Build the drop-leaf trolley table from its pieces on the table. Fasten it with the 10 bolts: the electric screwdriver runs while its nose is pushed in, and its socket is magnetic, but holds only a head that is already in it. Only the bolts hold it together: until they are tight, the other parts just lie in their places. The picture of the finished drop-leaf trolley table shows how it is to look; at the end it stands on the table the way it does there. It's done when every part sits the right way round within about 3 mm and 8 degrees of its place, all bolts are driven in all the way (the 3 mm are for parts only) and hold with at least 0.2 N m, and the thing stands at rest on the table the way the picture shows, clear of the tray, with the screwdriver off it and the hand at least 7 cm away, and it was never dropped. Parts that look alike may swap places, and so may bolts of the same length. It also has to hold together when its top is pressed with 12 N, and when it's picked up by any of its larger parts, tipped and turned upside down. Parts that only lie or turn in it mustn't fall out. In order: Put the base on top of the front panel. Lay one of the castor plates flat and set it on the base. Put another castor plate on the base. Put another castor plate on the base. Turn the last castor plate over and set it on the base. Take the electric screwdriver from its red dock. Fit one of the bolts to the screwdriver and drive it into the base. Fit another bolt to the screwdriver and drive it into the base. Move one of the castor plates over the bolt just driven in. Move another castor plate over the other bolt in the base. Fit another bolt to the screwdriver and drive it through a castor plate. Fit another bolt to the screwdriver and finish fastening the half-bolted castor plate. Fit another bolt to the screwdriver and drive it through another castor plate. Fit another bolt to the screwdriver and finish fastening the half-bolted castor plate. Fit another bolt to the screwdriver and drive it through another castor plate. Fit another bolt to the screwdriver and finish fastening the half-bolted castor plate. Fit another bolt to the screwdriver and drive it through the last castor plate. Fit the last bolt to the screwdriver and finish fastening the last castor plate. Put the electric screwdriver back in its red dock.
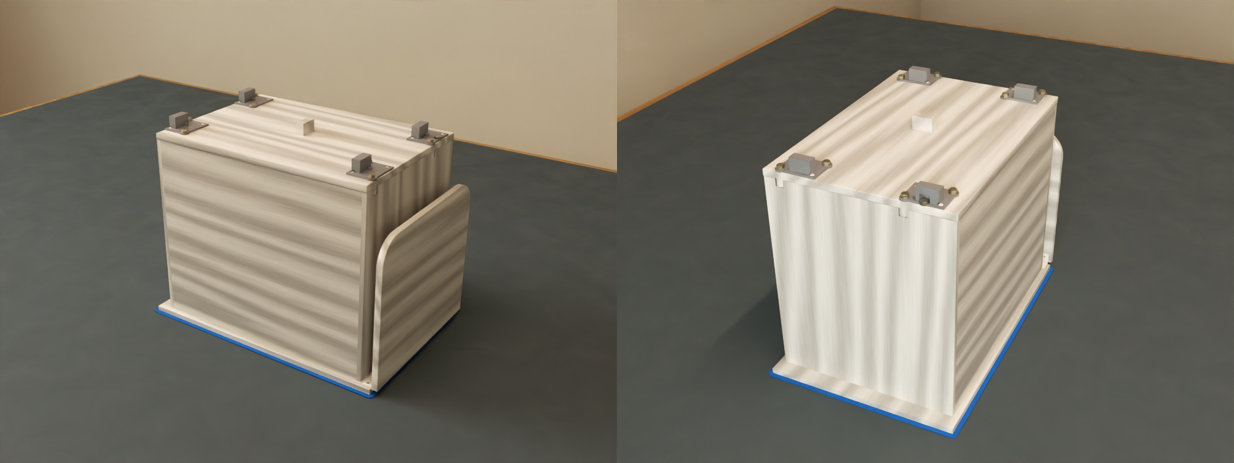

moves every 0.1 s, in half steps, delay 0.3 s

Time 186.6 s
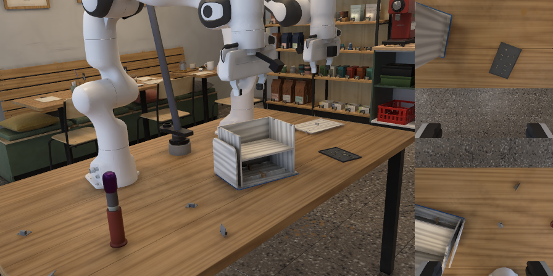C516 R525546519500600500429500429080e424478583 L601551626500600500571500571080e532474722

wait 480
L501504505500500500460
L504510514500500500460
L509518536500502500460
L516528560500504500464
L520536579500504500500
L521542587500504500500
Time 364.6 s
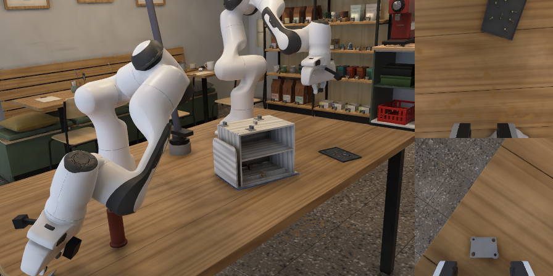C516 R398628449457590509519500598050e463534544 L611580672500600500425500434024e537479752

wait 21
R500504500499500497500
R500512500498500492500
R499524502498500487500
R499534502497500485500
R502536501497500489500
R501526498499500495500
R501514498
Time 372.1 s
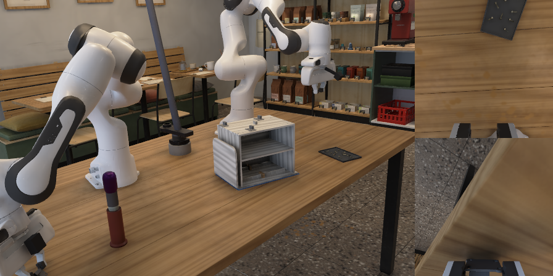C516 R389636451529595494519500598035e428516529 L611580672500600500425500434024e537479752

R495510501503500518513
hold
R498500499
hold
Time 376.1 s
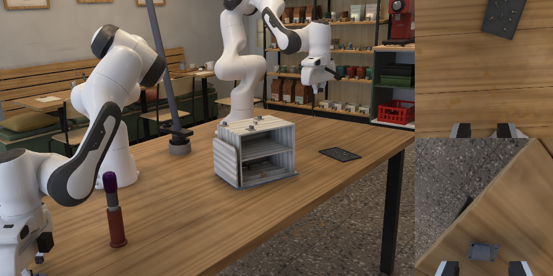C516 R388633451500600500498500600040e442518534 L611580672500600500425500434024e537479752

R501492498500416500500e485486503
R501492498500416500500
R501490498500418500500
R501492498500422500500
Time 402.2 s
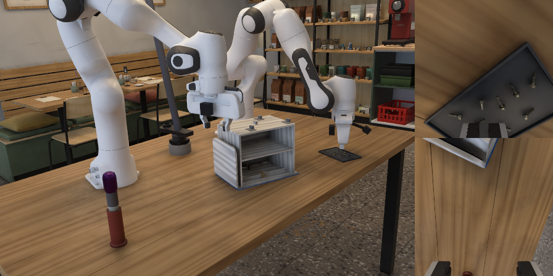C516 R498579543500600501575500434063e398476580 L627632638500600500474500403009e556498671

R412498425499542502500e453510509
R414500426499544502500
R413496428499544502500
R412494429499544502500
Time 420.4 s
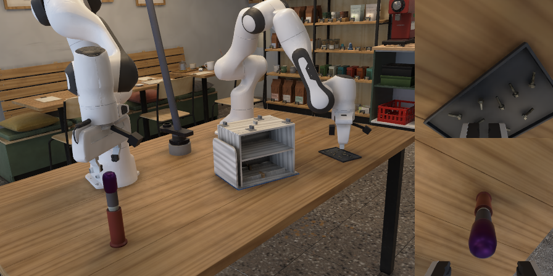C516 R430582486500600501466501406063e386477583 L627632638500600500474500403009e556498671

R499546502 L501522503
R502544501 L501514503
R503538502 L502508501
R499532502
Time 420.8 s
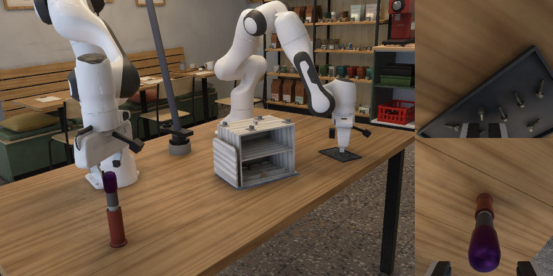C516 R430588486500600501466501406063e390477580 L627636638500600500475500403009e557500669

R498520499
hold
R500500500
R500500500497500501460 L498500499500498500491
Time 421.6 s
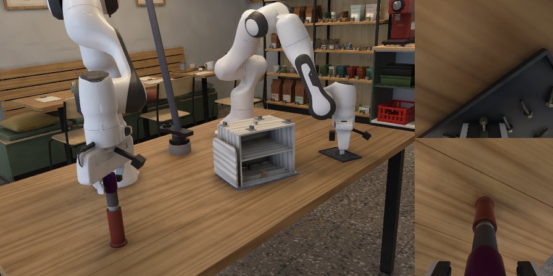C516 R430597486500600500466500406063e402477577 L628638639500600500475500403008e558501669

R502500501500500500490
R501500503500500500490
R499500502500500500490
hold
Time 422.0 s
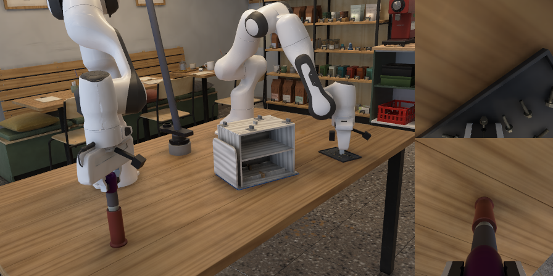C516 R430597486500600500466500406037e402477577 L628638639500600500476500403002e558501669

R500500500
hold
hold
hold
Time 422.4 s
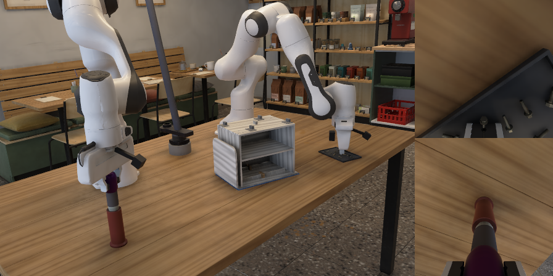C516 R430597486500600499466500406037e402477577 L628638639500600500476500403002e558501669

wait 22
L500498500
R501488503 L498488499
R501474503 L497472498
R500448500 L494446499500496500500
R503424499 L490422501500490504500
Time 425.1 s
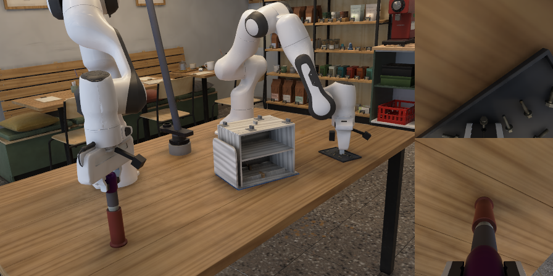C516 R430597486500600500465500406037e402477577 L628638639500600500476500403002e558501669

R499408497 L479412492497470512500e463448548
R498406499 L467416485495448520500
R501404498 L453436477496432526500
R508402502 L449454477498424531500
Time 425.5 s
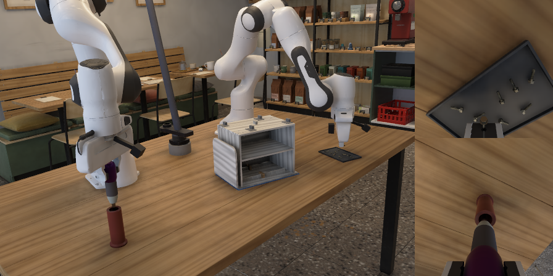C516 R430588487500600500465500406037e389477581 L626628639499600499479499402002e554495674

R521410519502500497500e458512524 L445464475502422536500
R538424541504500493500 L449462477504424537500
R551442563506500490500 L448462474510424538500
R561454578507500488500 L446464473513424540500e490490517
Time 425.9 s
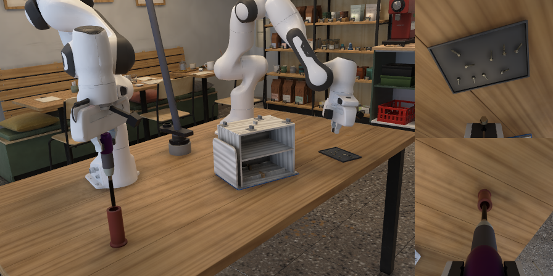C516 R431568487500600500465500406037e378479588 L617614635484598493526497403002e549487684

R565462583507498488500 L443462471517428542500
R567464584507498488500 L443462471518430543500
R568462582506500485500e465520512 L446462470523430544500
R568460582506500485500 L446464470526432546500
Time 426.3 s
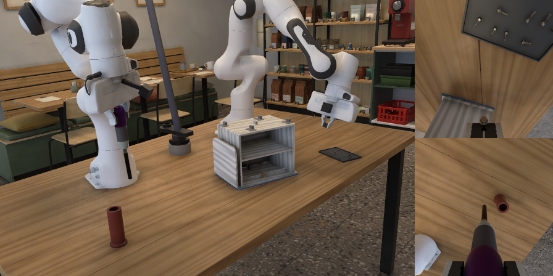C516 R440555499506600503465505406037e369482594 L606606629464592484573517434002e547484689

R567462584508498486500 L446464470530436548500
R564464584508498486500 L446462470532438552500
R562466583508500486500 L446460470537442552500
R561468585508500486500e479514497 L445460472538444553500
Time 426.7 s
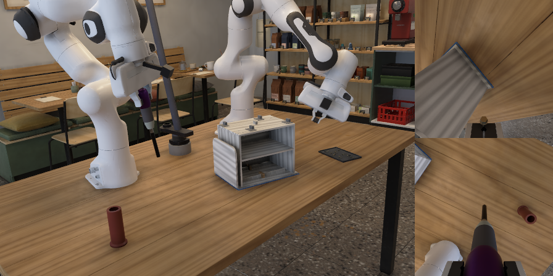C516 R454547516515599507466512407037e362486598 L594598623447582476585550483002e546482692

R562470588506498485500 L444462474540448554500
R562470588506498485500 L443462478545452554500
R562466588506498485500 L444462476546456555500
R564462589508500486500 L444460474548458556500
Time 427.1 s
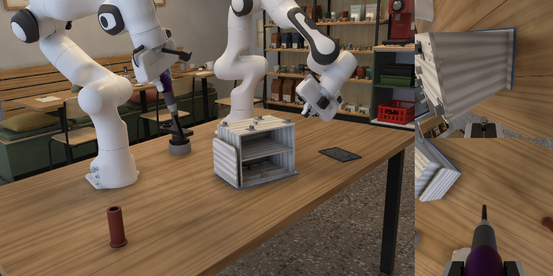C516 R468540534524596511467519407037e358489599 L583590617432566469558575534002e546481694

R566460585508500486500e501500482 L444458474552462558500
R567462584508498486500 L444454474553466559500
R565464583506498485500 L444458474553470559500
R565468583506500485500 L442462473553474559500
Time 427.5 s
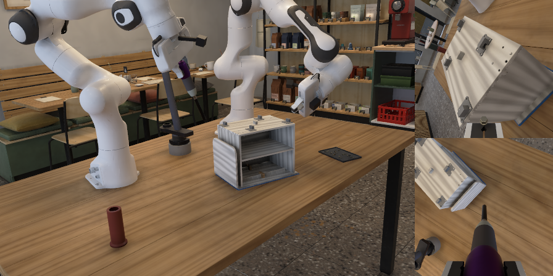C516 R481534552533593515469526408037e356490598 L571582612421549463509569572002e545480696

R561466578506500485500 L429470463547482554500e486504485
R555466572507500488500 L414476454541488545500
R543472553506498490500 L410488456527492530500
R526482534504498493500 L419500464512494514500
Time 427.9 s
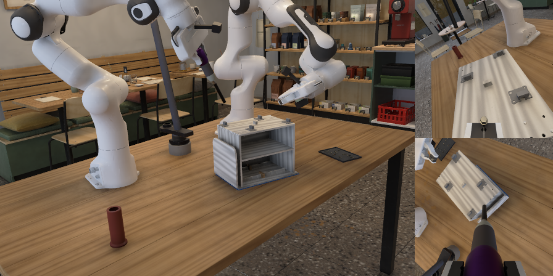C516 R494527569541589519472532409037e358488595 L558573607413528460467529590002e545480696

R512490514503500495500 L438506475
R506496506 L459506483
L480504491
hold
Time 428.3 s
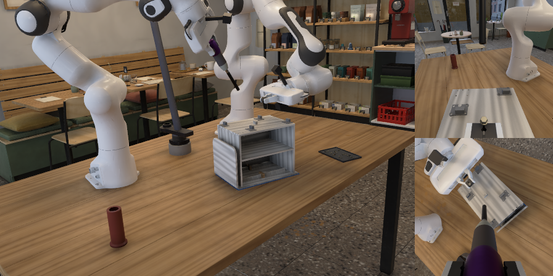C516 R503521580546586522475537411037e362486593 L541570598410517459458500591002e541480694

hold
hold
hold
hold
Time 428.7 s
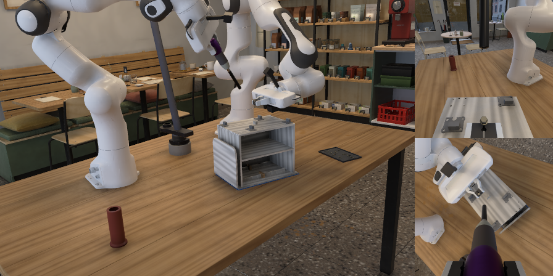C516 R504521581547585522475538411037e362486593 L535571596411517458458500591002e539480694

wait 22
R503498502
R513496505499502506500
R530492513496506514500
R551488521496512523500
R571488530493516531500
R585488536489520538500
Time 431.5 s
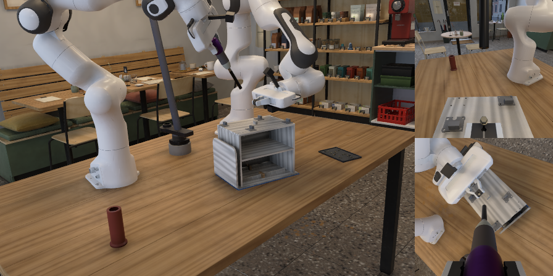C516 R506521582545587521473536411037e364485593 L535571596411517458458500591002e539480694

R592488541487520541500
R589486538487520539500
R576492533488518532500
R556504526490514524500
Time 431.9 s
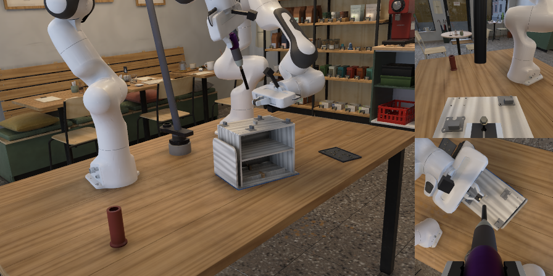C516 R521518588524596511454521414037e385476596 L535571596411517458458500591002e539480694

R537520520494508515500
R518526513497504505500
R504520505
R500510500
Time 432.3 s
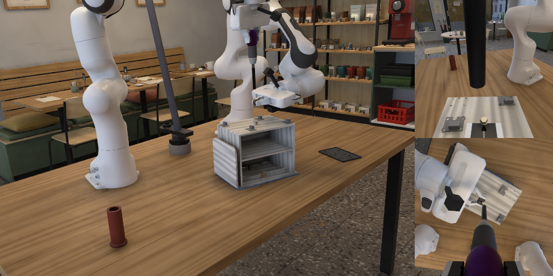C516 R535518595502600501441502420037e413475597 L535571596411517458458500591002e539480694

hold
hold
R500498500
hold
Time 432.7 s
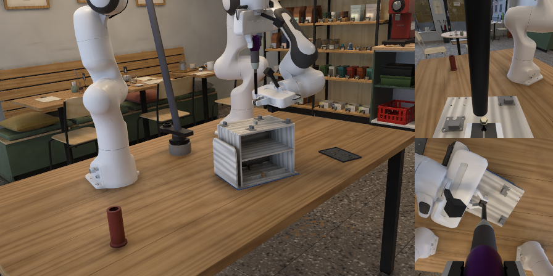C516 R537522596501600500440501420037e416475597 L535571596411517458458500591002e539480694

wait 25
R497502501
R496510500
R496514500
R495518501
R496514502 L500498500
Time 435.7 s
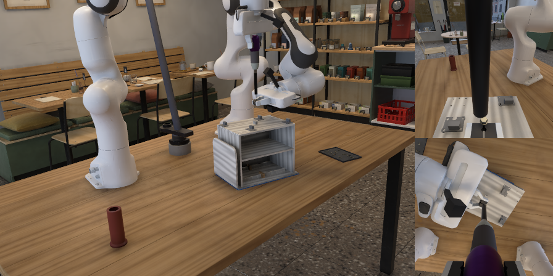C516 R536523596501600500440501420037e416475597 L535571596411517458458500591002e539480694

R497508501
R500504500
R500504500
R500506500
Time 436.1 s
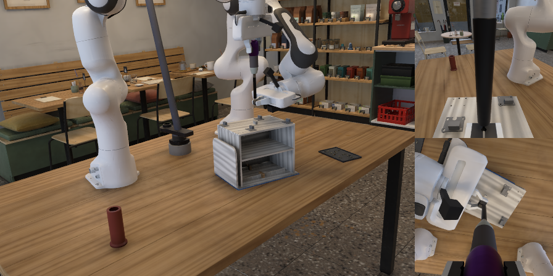C516 R536526596501600500440501420037e415475597 L535571596411517458458500591002e539480694

R500506500
R500506500
hold
L500496500499500502500
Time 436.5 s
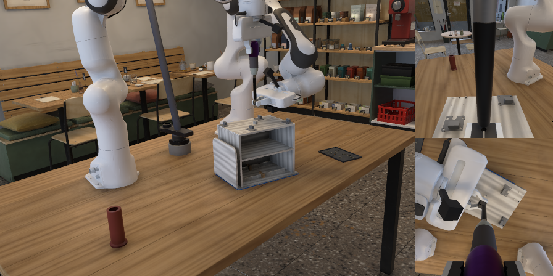C516 R536527596501600500440501420037e414475597 L535571596411517458458500591002e539480694

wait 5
R500504500
R500500500
R498498499
hold
L500500500
R498504499
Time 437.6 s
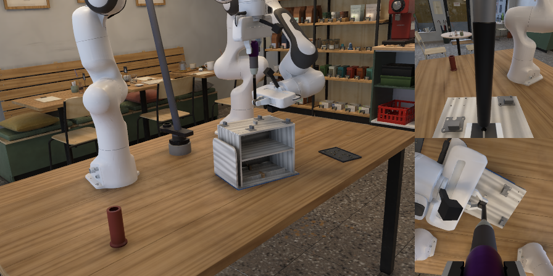C516 R536527596501600500440501420037e415475597 L535571596411516458458500591002e539480694

R498506499499500502500
hold
R499504502
R499504502
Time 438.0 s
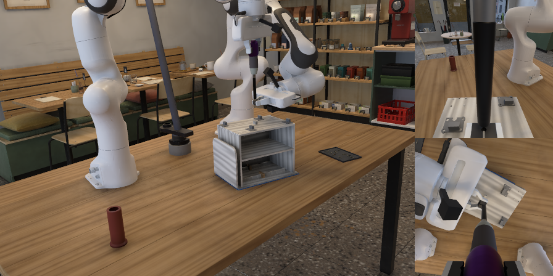C516 R535527596502600500440501420037e414475597 L535571596411516458458500591002e539480694

hold
hold
hold
hold
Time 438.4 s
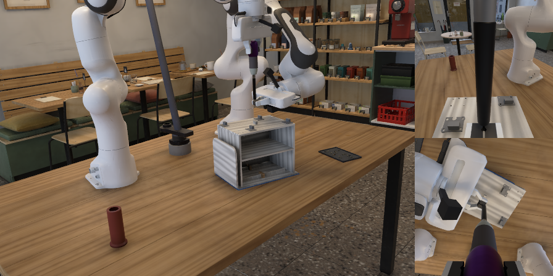C516 R535527596501600500440501420037e414475597 L535571596411516458458500591002e539480694

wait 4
R500500500
R500498500
R498498499
hold
R497498501
R499500502
R500502500
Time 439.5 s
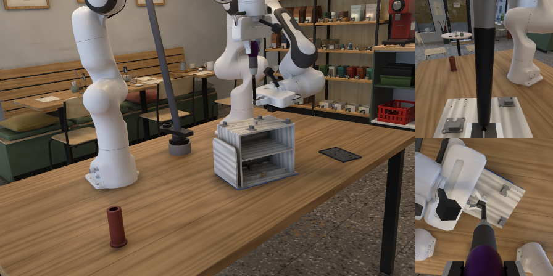C516 R535527596501600500440500420037e414475597 L535571596411516458458500591002e539480694

R500502500
hold
hold
hold
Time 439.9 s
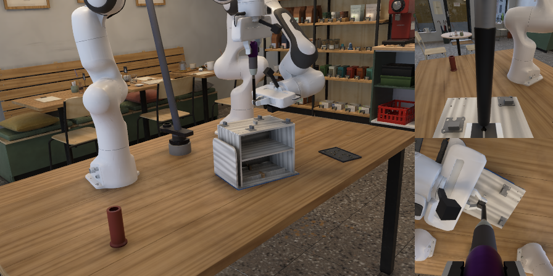C516 R535527596501600500440500420037e414475597 L535571596411516458458500591002e539480694

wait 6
L501500498500500500514
L501500498500500500508
hold
R500498500502500501500
hold
hold
hold
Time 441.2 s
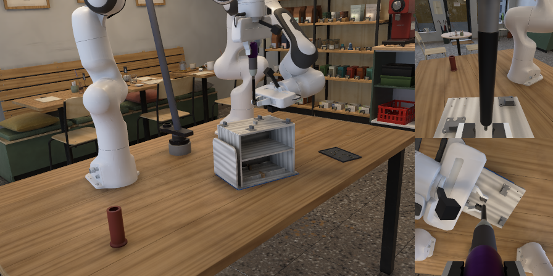C516 R535528596501600500440500420037e414475597 L535571596411516458458500591011e539480694

hold
L505500503
L514500508
R497496498 L528498512
R495494492 L541496517
R486496480 L544496519
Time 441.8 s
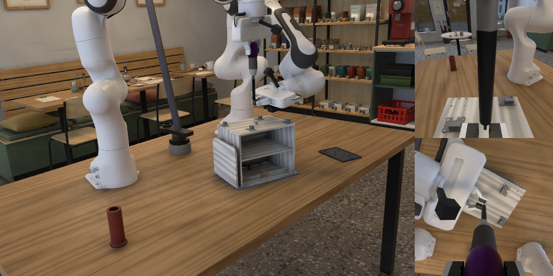C516 R535528596501600500440500420037e414475597 L535571596411516458458500591010e539480694

R473504463 L535496519
R458512445 L519496511
R451518434 L509498505
R449522428
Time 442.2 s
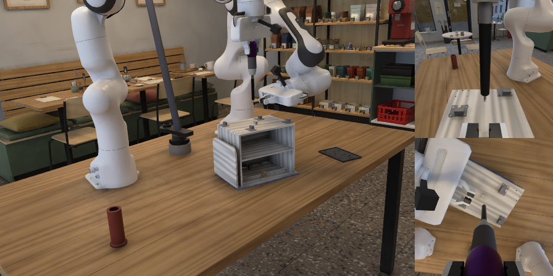C516 R533527594500600500440500420037e413475597 L543570599411516458457500590010e541480694

R449526428e457500491
R456536441
R471550462
R486552480
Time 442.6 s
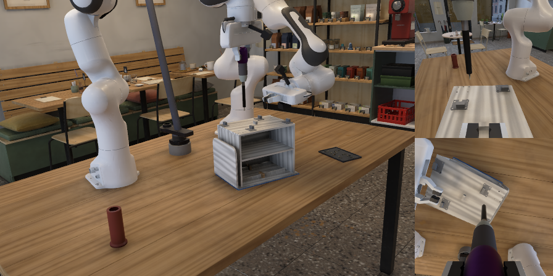C516 R524531581501600501440501420037e404474597 L546570601411516458458500591010e542480695

R495540492
R500520500
R501508503
hold
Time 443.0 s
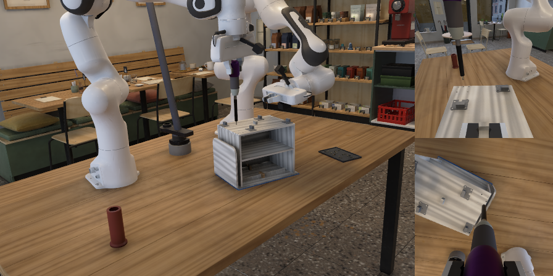C516 R517541572500600501440501420037e400474595 L545570601411516458458500591010e542480695

hold
hold
hold
hold
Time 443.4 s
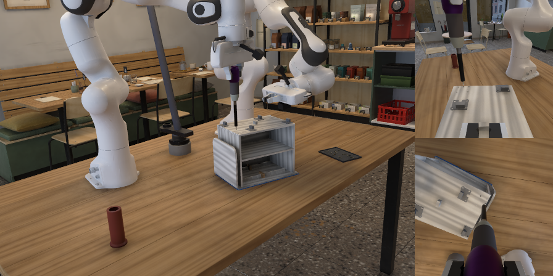C516 R517544572500600500440501420037e400474595 L545570601411516458458500591010e542480695

hold
hold
hold
hold
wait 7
